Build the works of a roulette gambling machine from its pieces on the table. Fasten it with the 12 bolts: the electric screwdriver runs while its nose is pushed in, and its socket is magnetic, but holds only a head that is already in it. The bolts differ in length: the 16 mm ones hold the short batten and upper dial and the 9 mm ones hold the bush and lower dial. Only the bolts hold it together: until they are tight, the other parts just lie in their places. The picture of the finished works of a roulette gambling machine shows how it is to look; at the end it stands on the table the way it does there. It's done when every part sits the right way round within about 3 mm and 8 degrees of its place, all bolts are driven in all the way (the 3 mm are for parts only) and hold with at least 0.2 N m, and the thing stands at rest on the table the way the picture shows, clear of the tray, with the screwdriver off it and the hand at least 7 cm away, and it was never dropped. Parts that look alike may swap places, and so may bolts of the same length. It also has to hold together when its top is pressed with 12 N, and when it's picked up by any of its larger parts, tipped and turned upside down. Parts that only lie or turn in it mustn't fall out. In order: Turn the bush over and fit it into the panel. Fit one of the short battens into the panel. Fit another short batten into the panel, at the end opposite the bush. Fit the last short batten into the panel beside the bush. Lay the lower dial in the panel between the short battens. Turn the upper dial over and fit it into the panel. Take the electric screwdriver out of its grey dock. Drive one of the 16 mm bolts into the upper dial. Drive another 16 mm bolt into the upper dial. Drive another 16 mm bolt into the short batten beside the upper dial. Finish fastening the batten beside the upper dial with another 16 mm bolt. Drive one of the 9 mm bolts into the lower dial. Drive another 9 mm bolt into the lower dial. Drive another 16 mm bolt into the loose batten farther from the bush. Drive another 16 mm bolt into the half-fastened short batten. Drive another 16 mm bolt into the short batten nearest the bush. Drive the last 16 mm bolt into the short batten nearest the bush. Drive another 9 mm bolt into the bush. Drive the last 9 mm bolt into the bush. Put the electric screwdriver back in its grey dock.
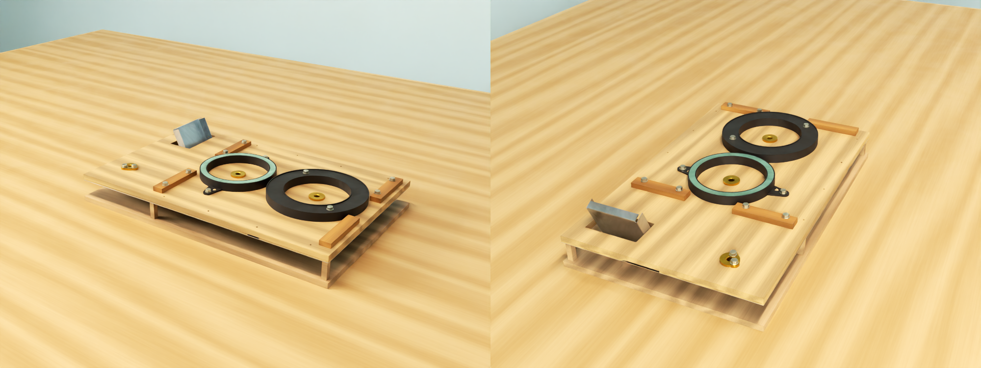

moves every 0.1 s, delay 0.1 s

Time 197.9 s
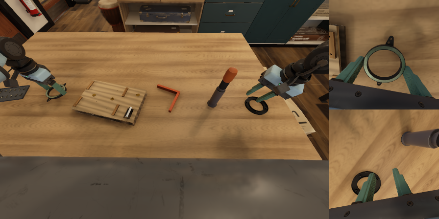C558 R595599329486598515426480564038e639538255 L373610346500600500405500530085e367547269

R523513516494518497500 L552494494500498499500
R522515514494517496500 L553498493
R520514515494516496500 L552496493499499499500
R518514515495515497500 L551494494499498500500e509497513
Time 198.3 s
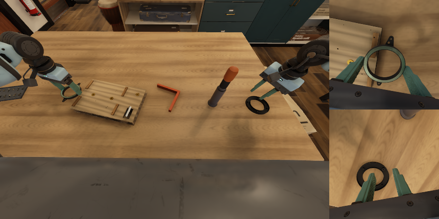C559 R606603330494600507445491583038e637538256 L397606336500600500404500529085e370546265

R517514514496513497500 L549493496
R514514511497511497500 L550493496500499499500
R510513507498508497500 L551495494
R507512505499505498500 L548497494499499500500e516500519
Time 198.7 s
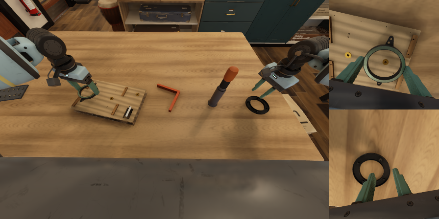C559 R613610335499600501462498592038e633540261 L419603334500600499404501526085e375545273

R505511503499503499500e497502505 L541501497500498500500
R503511501499502499500 L531505498
R501508502 L520509498
R500509501 L510513499
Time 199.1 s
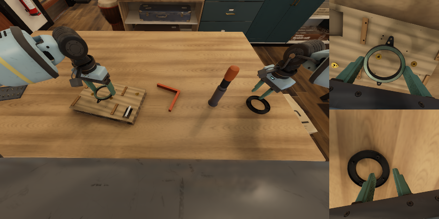C559 R615613336500600500466500594038e632541263 L435603332500600499403500525085e381545278

R500507501 L503514500
R500506500 L500512500
R500504500 L499508499
R500502500 L499504499
